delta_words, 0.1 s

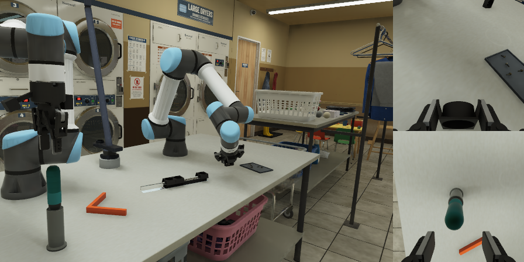R -352 164 700, 0 100 0, -78 0 62, 56. L 165 357 1335, 10 62 78, 98 -20 3, 45. Camera 1196, 1 17 99, 100 -4 0

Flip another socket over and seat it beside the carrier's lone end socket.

L left 24 up 3 near 17 tipnear 6 ccw 9 tipright 17 close 8
